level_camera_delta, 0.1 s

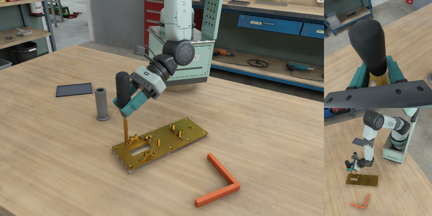R -94 349 559, -67 54 -50, -61 -2 80, 41. Camera 506, 2 53 85, 100 -4 0

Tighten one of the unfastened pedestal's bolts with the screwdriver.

R500499500500500500460
